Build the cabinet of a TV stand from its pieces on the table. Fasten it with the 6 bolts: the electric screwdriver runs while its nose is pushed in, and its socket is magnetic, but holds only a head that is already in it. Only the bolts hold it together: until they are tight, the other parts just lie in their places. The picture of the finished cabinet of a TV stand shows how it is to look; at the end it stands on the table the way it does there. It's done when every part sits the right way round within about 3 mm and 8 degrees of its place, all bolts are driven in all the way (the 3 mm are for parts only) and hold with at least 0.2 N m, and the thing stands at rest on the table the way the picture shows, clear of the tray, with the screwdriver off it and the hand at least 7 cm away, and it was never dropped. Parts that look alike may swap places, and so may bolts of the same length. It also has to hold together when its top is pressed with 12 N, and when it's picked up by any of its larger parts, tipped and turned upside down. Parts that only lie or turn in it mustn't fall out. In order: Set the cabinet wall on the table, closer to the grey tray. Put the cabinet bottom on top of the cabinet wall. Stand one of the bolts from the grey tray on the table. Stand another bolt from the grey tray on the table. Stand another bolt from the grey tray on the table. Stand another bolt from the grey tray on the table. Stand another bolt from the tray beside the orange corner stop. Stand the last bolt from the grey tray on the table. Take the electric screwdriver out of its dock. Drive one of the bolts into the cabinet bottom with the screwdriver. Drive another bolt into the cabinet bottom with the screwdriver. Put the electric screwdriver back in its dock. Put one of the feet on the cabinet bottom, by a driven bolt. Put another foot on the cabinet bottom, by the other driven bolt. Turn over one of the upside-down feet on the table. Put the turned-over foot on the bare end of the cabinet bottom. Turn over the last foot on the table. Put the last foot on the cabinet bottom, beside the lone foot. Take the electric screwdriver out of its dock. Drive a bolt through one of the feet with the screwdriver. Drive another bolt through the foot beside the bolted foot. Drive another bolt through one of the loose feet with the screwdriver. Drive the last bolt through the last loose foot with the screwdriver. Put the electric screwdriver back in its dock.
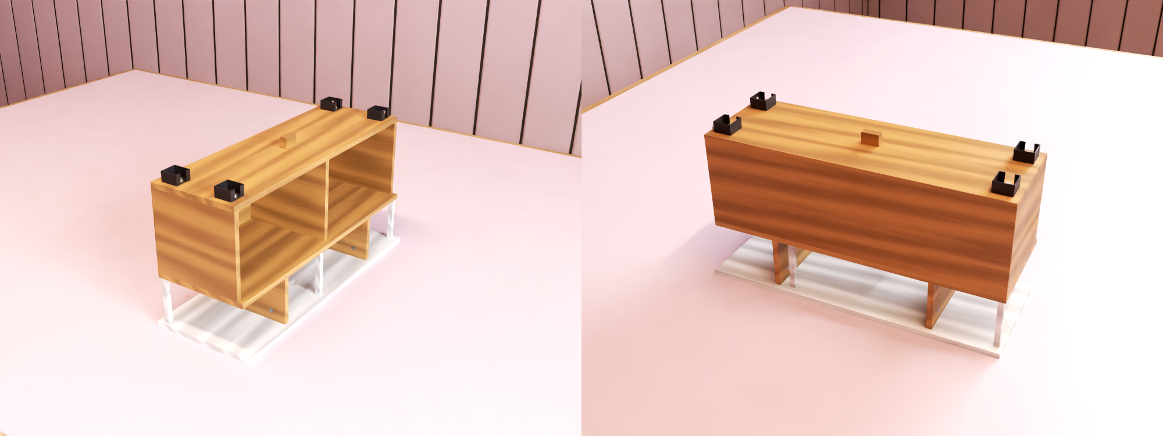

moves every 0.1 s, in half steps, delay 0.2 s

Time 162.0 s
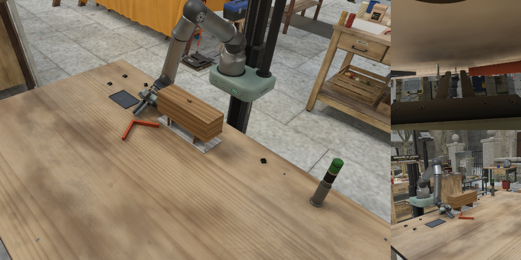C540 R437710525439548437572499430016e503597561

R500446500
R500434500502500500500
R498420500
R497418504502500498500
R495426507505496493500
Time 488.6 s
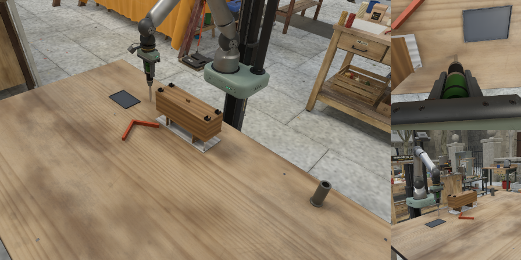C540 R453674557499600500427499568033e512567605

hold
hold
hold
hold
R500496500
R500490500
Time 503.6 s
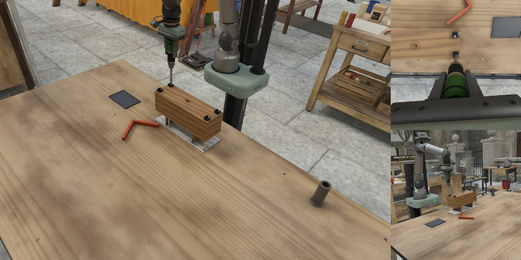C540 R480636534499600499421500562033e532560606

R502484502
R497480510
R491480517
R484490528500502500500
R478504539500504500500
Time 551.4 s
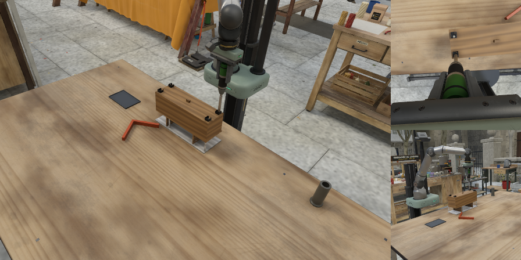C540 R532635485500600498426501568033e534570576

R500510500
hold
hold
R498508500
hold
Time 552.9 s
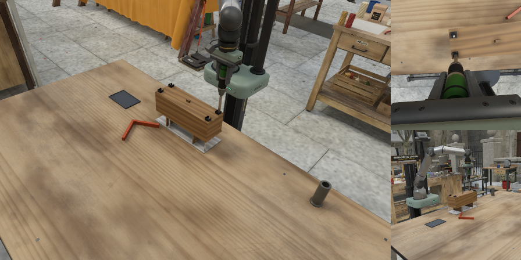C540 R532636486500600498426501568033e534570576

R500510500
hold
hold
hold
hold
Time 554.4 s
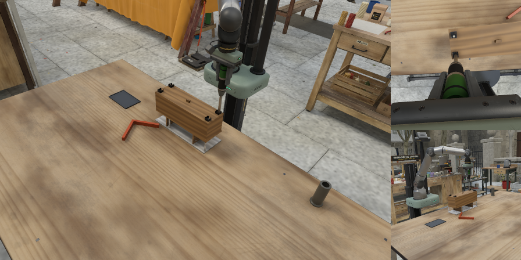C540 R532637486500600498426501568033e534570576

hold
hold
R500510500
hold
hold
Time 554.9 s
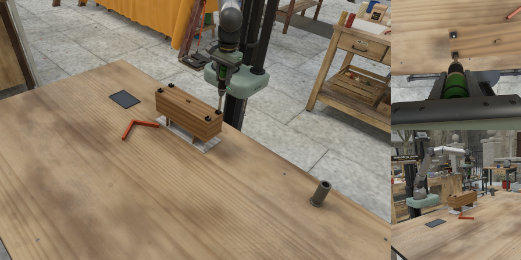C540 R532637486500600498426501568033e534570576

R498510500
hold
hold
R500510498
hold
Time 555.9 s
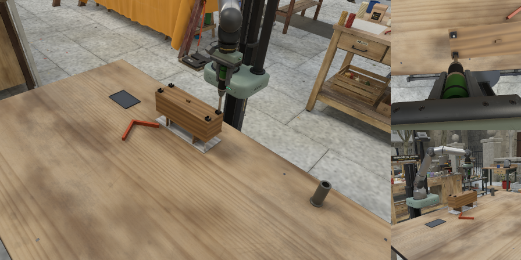C540 R532637486500600498426501568033e534570576

R500504498500496500500
R505494497502488502500
R507490497502484502500
R504494499500488500500
R502492500
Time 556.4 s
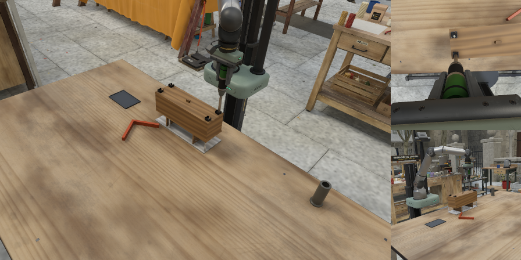C540 R533636485499600499424500565033e534571576

hold
hold
hold
hold
hold
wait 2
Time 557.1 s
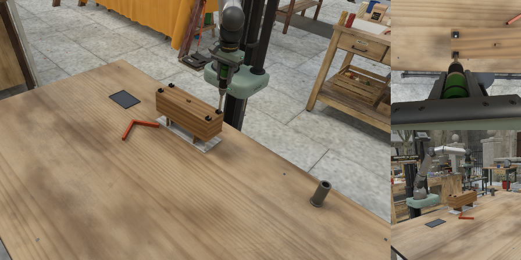C540 R533636485499600499420499561033e534571576

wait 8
R504496499500506498500
R507496497500510500500
R505496497500508500500
hold
R502500500
hold
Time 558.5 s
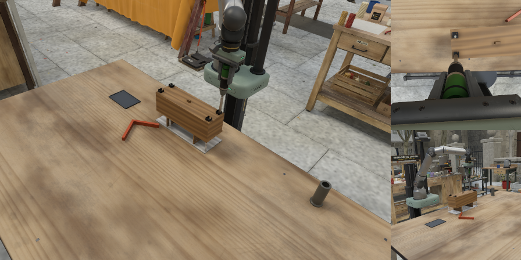C540 R534635484498600499424499565033e535571575

hold
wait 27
R502496502
R502492502
R502488500
R500484500
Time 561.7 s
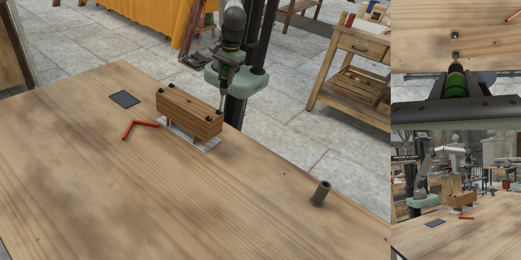C540 R534635485498600499424499565033e535571575

R500478502
R498476502498500498500
R498480502
R498482500
R500484498
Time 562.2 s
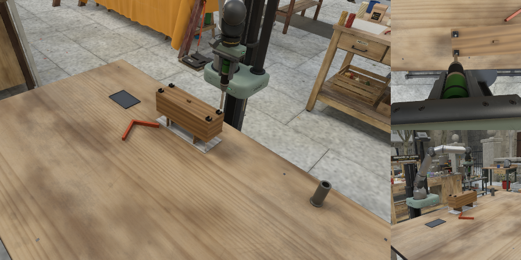C540 R534630485499600499424500565033e535571576

hold
hold
hold
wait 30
B500504500
B500513500
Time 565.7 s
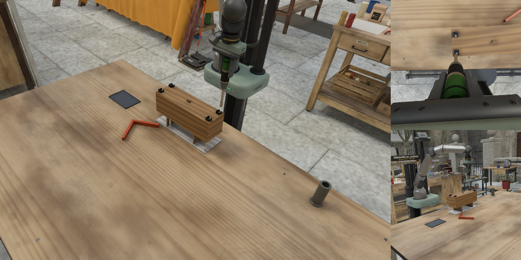C540 R534628485499600499424500565033e535571576

B500525500
R502498498 B500536500
B499545500
R502498500 B499553500
B500558500
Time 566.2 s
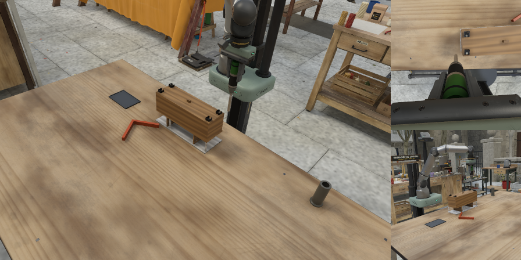C540 R543628476500600499424500565033e542571569

B500562500
B500563499
B500562499
B500559500
B500554500
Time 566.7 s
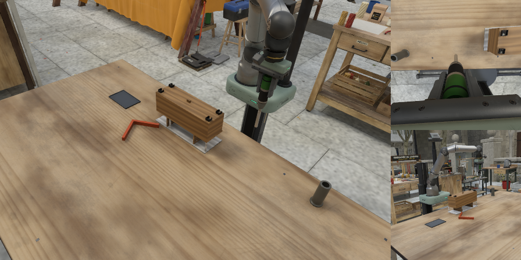C540 R567628452499600499424500565033e566571546

B499547500
B499538500
B500528500
B500517500
hold
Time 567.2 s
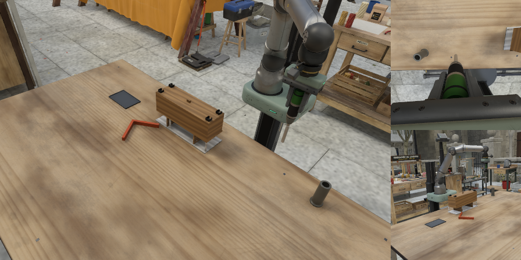C540 R586628434499600499424500565033e586571526

hold
hold
hold
hold
hold
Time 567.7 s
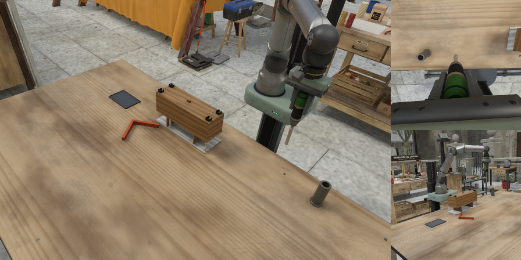C540 R587628432499600499424500565033e589571523

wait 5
R505500497
R513504492
R525510483
R534516477
R547522469500502500500
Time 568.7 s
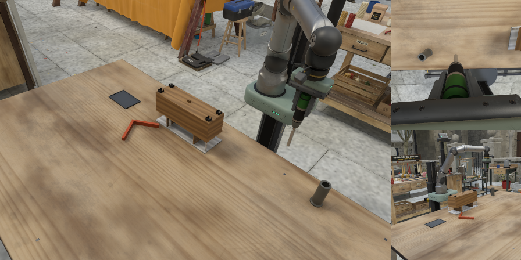C540 R590629431499600499424500565033e589571522

R559528460
R568530453500502500500
R572534452
R572534452
R567532455498502500500
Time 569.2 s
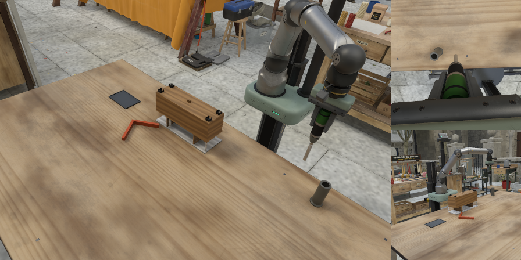C540 R605637420499600499425500566033e594577512

R556526462
R545518470500502500500
R534512479
R522508487
R509502493
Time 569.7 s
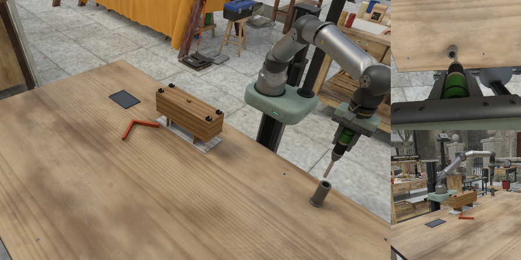C540 R621645410499600499426500567033e602588499

hold
hold
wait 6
R500500502
R502504502
R502510500
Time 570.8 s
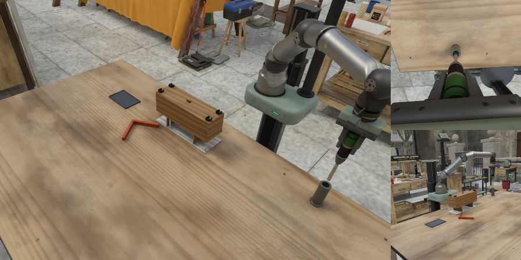C540 R623645408499600499426500567033e604590497

R500520500
R500532500
R500542500
R500550498
R500554500
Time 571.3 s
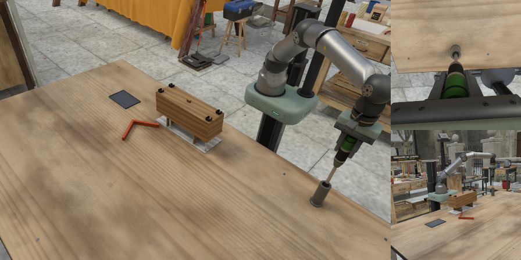C540 R623651408499600499426500567033e603590497

R500552502
R502546502
R502534500
R500522500
R500512502
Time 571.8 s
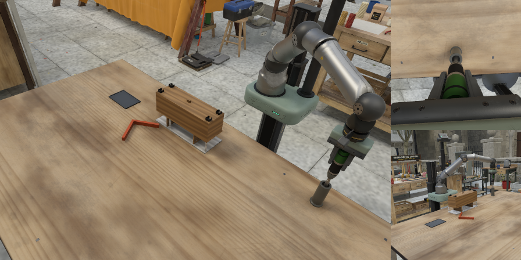C540 R623665408499600499426500567033e602592495

R500504502
hold
hold
hold
R498508500
R498526498
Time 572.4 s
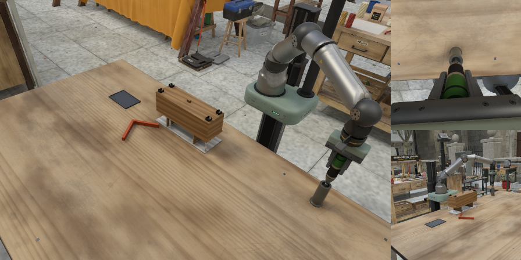C540 R623669408499600499426500567033e602593495

R498538498
R500530500
R500512502
hold
hold
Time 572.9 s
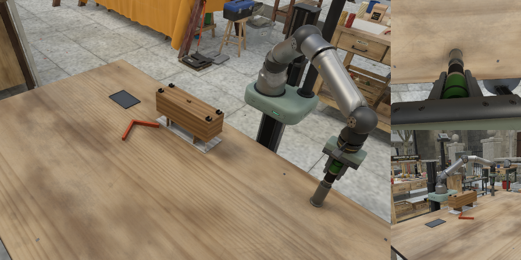C540 R623676408499600499426500567033e602595493

hold
R500500500500500500523
hold
hold
hold
hold
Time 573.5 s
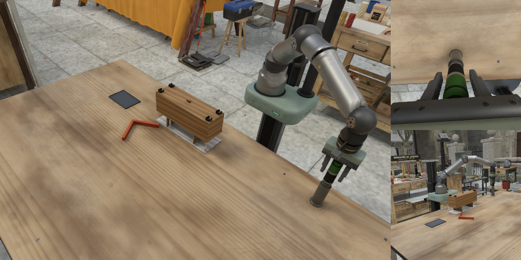C540 R623676408499600499426500567056e602594494

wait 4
R500498500
R500494500
R502484500
R502470500
R500460500
R500452500
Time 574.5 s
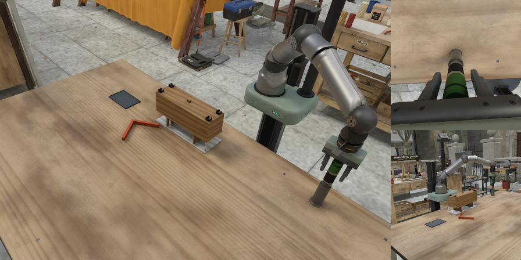C540 R623674408499600499426500567056e602594494

R500448500
R500450500
R500458500
R500470500
R500480500
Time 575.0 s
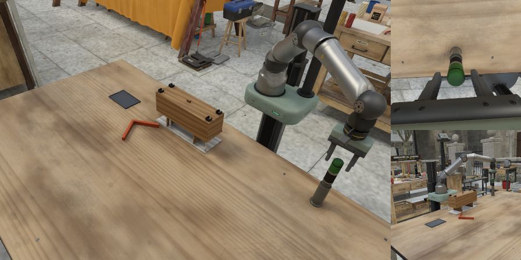C540 R623661408499600499426500567056e603591496

hold
hold
hold
hold
hold
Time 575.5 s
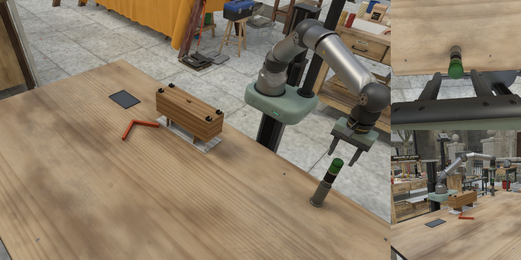C540 R623656408499600499426500567056e603590497

hold
hold
hold
hold
hold
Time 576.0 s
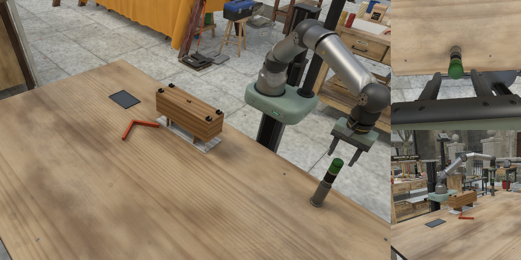C540 R623657408499600499426500567056e603591497

hold
hold
hold
hold
hold
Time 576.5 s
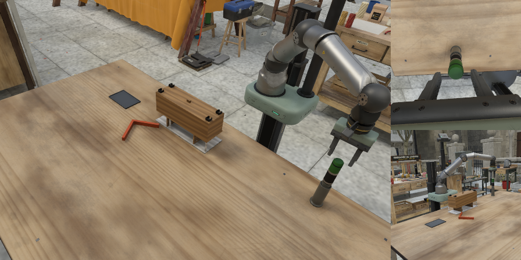C540 R623657408499600499426500567056e603591497

done
